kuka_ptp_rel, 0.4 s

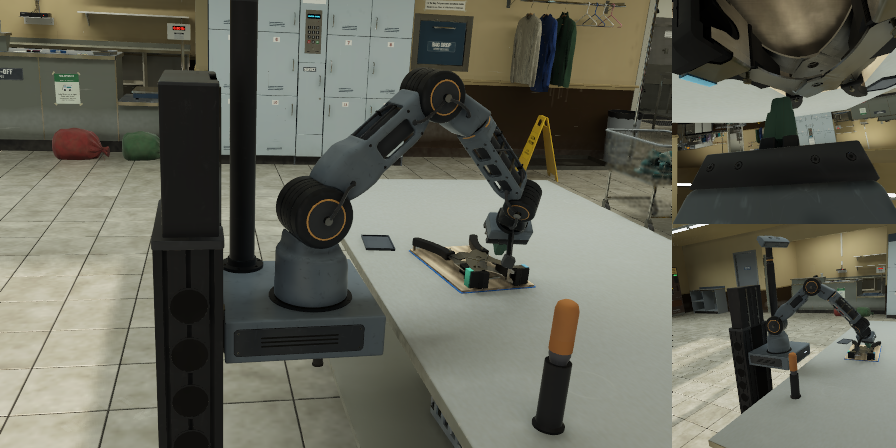R joints -14 41 96 61 43 66, 551 237 77, 10 63 -77, -99 16 0, 0. Torso joints 430. Base. Camera -151 -1150 567, 20 93 -29, 98 -20 5

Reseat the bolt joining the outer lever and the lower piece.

PTP_REL {A1 -5.21, A2 0.82, A3 -1.05, A4 0.08, A5 -0.68, A6 0.98}
GRIP(0.5)
